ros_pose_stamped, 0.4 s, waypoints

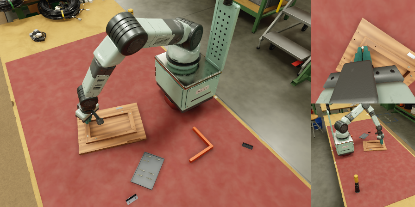R 501 -78 819, 14 -29 -95, -90 -43 0, 6. Camera 551 655 1690, -33 -57 -76, -86 51 -1
pose: {position: {x: 0.5012, y: -0.0777, z: 0.8187}, orientation: {x: 0.834, y: -0.528, z: 0.136, w: 0.085}}
gripper: {position: 0.0061}

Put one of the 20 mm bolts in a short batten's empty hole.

pose: {position: {x: 0.5006, y: -0.0751, z: 0.8184}, orientation: {x: 0.834, y: -0.529, z: 0.137, w: 0.084}}
gripper: {position: 0.0001}
